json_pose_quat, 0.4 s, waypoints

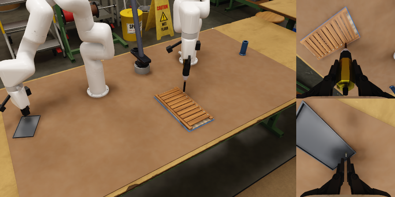R 82 -727 48, 0 0 -100, -94 -35 0, 6. L 359 63 222, 0 1 -100, -87 50 0, 33. Camera 1214 -668 900, -67 39 -64, 51 86 -1
{"right": {"position": [0.082, -0.727, 0.048], "rotation": [0.001, -0.822, 0.569, 0.001], "gripper": 0.006}, "left": {"position": [0.359, 0.063, 0.222], "rotation": [0.002, -0.501, 0.865, 0.003], "gripper": 0.033}}

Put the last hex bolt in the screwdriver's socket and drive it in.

{"right": {"position": [0.083, -0.727, 0.045], "rotation": [-0.002, -0.824, 0.567, 0.000], "gripper": 0.008}, "left": {"position": [0.359, 0.063, 0.223], "gripper": 0.000}}
